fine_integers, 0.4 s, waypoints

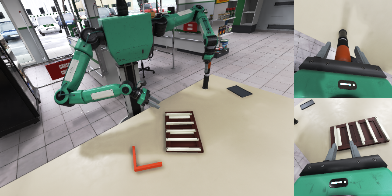R 493 -2 138, 41 71 -57, 86 -51 0, 40. L 326 522 169, 1 1 -100, 53 -85 0, 75. Base. Camera 1122 -288 643, -79 28 -55, 40 91 -11
49328,-161,13849,-21216,-12062,-10998,4000,32600,52202,16917,-30156,-8652,-250,7525,0,0,0

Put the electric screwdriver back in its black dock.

49364,-137,13826,-21225,-12068,-10991,4000,32613,52196,18100,-30162,-8746,-246,7539,1,6,8
